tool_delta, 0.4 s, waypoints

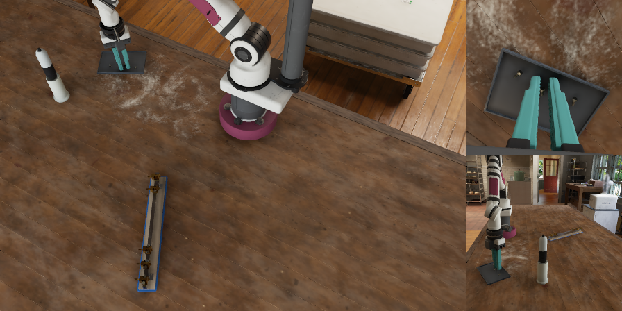R -356 1071 1051, 1 100 0, -95 0 -30, 10. Camera 1848, -1 84 55, 100 1 0

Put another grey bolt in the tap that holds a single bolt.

R499498500
